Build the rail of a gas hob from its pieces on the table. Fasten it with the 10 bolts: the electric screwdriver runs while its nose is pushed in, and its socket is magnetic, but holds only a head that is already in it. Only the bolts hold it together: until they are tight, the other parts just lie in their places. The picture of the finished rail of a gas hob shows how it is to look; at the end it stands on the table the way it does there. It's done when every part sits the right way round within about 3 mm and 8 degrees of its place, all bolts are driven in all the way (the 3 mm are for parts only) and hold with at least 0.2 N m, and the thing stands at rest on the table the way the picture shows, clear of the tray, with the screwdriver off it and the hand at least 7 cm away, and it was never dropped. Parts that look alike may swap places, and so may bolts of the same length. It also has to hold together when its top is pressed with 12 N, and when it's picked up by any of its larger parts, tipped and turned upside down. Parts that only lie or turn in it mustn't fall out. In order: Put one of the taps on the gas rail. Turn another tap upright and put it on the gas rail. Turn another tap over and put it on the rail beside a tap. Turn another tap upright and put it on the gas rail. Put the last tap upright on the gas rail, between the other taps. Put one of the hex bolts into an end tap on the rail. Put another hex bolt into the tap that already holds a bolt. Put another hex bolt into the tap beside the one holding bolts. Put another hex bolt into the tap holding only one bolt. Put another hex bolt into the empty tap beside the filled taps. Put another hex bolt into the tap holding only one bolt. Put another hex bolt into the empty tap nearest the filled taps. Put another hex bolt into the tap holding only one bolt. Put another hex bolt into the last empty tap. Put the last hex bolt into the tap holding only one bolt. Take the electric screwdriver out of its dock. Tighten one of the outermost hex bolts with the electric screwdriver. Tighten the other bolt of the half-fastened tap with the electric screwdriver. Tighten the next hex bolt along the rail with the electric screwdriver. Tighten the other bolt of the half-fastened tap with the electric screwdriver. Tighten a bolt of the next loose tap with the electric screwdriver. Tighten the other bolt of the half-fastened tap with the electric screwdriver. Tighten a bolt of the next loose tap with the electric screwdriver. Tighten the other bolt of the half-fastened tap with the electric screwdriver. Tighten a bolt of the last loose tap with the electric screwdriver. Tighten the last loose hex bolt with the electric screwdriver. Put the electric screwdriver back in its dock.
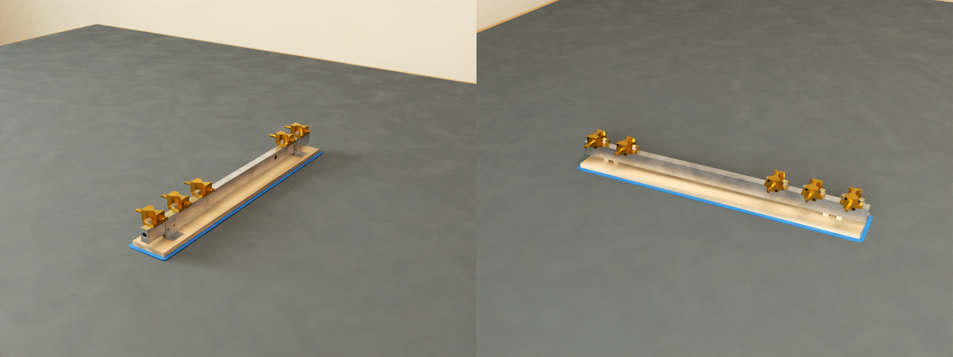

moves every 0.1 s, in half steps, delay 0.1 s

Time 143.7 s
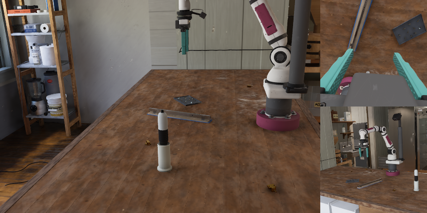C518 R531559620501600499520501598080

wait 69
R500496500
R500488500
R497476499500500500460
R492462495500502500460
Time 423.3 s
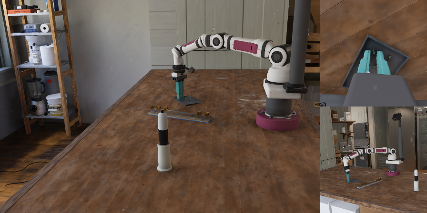C518 R527629673503600496569501572012

hold
hold
R499502498500500500496
hold
hold
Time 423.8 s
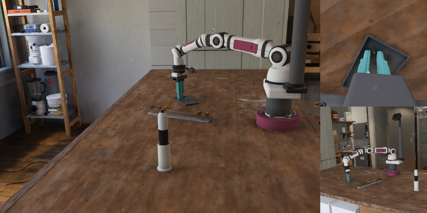C518 R527629672503600496569501572013

R500502500498500501497
hold
hold
hold
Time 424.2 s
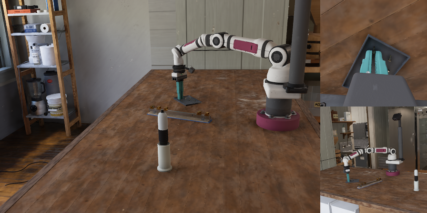C518 R527629672503600496569501572006

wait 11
R500496500
R502484499
R501470494
R498458489496502500500
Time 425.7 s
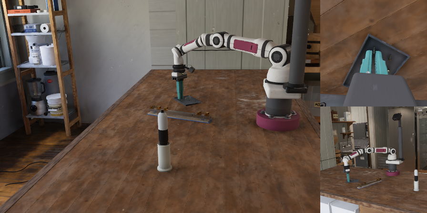C518 R527628672502600496569501572006

R495462477488508500500
R492482458479514501500
R489500441472518504500
R487508430467520504500
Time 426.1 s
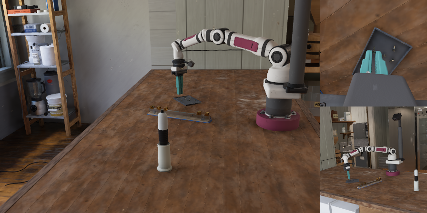C518 R526621667501599488573507568006

R486508426467520504500
R484506427465520505500
R484502430464520504500
R482496431463522502500
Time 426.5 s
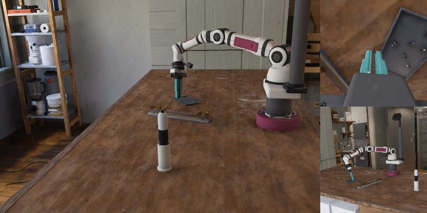C518 R523623653495594467581523554006

R482492431463520502500
R481490434464520504500
R479488437464520504500
R477486441465520501500
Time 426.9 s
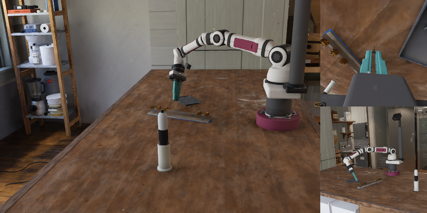C518 R519621639487583446587536534006

R475482442464520499500
R475480445462520500500
R474478452463518502500
R475478457463518502500
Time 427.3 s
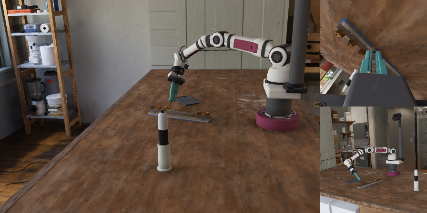C518 R514618628478568430590541512006

R475478461462518500500
R477478465464518499500
R477476472464518499500
R475478476462518500500
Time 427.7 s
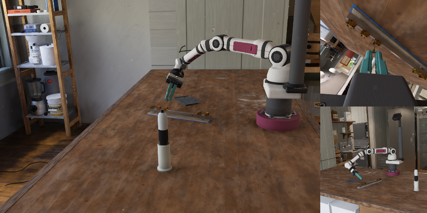C518 R509613620468548418590542490006

R475482480462516500500
R477486482464516499500
R479488485465516501500
R482490490467516500500
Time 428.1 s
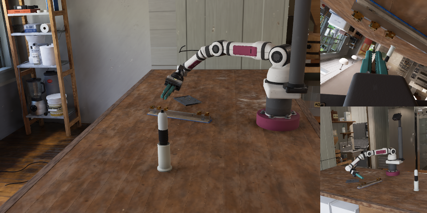C518 R504609615459526413588536469006

R487498494471512499500
R491514496481508500500
R494524499488506500500
R499524498
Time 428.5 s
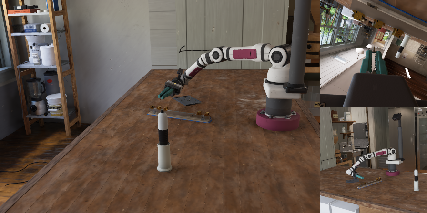C518 R501609614451509413585528455006

R502520499
R500516500
R500510500
R500506500
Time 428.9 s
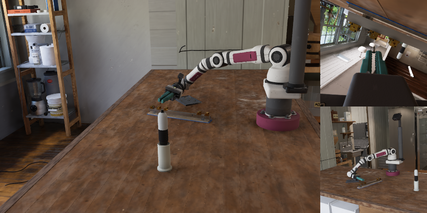C518 R501614614450507414584527453006

hold
hold
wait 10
R500502500
R500504500
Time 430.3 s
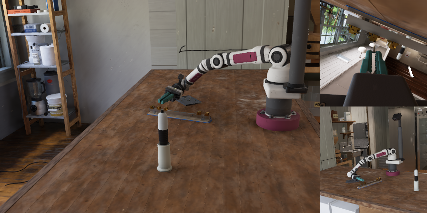C518 R501614614450507414584527453006

R500506500
R500508500
R500510500
R500512500
